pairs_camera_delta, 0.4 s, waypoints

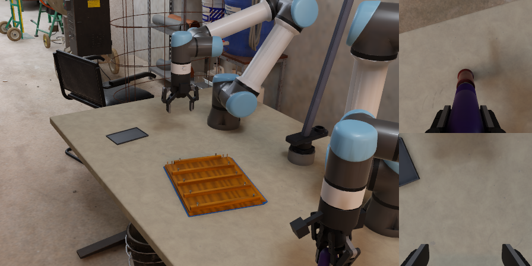R -76 -96 1695, -4 90 43, 95 -10 30, 83. L 261 258 874, -4 90 43, -32 -42 85, 36. Camera 1547, 4 -90 -43

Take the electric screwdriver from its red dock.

R: position x=+0 y=+0 z=+0 | L: position x=+2 y=-47 z=-23 rotation rx=-0.1 ry=+0.0 rz=+0.0 grip=-10
